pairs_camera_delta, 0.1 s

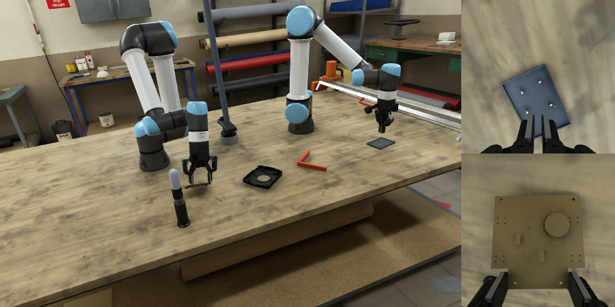R -117 99 1163, 3 99 17, 92 -10 39, 65. L 729 -124 1433, 9 89 45, -8 -45 89, 8. Camera 684, -9 -89 -45

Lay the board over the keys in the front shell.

R: position x=+22 y=-6 z=+7 rotation rx=+0.3 ry=-9.4 rz=-1.4 grip=-9 | L: position x=+0 y=+0 z=+0 rotation rx=-0.1 ry=+0.0 rz=+0.0 grip=+1
